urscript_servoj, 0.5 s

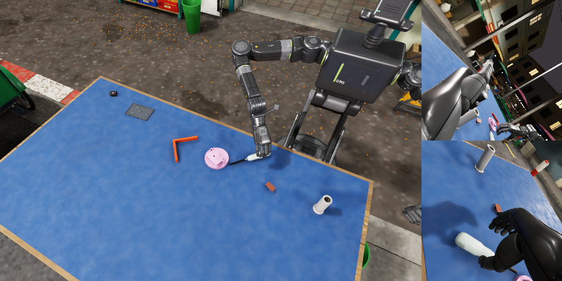R joints 83 69 -93 109 85 -41 -5, 467 -256 86, 1 0 -100, 71 70 1, 57, tips 15 11 124, 21 83 125, 4 83 125, -12 84 122, -27 86 109. L joints 58 57 -70 62 14 66 157, 549 290 233, -17 -95 25, -98 16 -8, 0, tips 54 -100 78, 23 -46 56, 5 -45 53, -12 -42 46, -29 -43 47. Torso joints 254. Base. Camera 1168 -162 1065, -52 -28 -81, -46 89 -1
servoj([1.4551, 1.1989, -1.6306, 1.9009, 1.4834, -0.7219, -0.0934]) # right
rq_move(103) # right
set_thumb([0.015, 0.011, 0.124]) # right
set_index([0.021, 0.083, 0.125]) # right
set_middle([0.004, 0.083, 0.125]) # right
set_ring([-0.012, 0.084, 0.122]) # right
set_little([-0.027, 0.086, 0.109]) # right
servoj([1.0094, 0.9861, -1.2139, 1.0761, 0.2357, 1.1598, 2.7429]) # left
rq_move(255) # left
set_thumb([0.054, -0.100, 0.078]) # left
set_index([0.023, -0.046, 0.056]) # left
set_middle([0.005, -0.045, 0.053]) # left
set_ring([-0.012, -0.042, 0.046]) # left
set_little([-0.029, -0.043, 0.047]) # left
set_torso([0.254])
set_base([0.000, 0.000, 0.0000])

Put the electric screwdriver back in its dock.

servoj([1.4142, 1.1903, -1.6408, 1.8740, 1.4774, -0.6799, -0.1256]) # right
rq_move(102) # right
set_thumb([0.015, 0.010, 0.124]) # right
set_little([-0.027, 0.086, 0.110]) # right
set_index([0.023, -0.048, 0.056]) # left
set_middle([0.005, -0.047, 0.052]) # left
set_ring([-0.013, -0.043, 0.046]) # left
set_little([-0.029, -0.044, 0.047]) # left
set_base([0.000, 0.000, 0.0002])
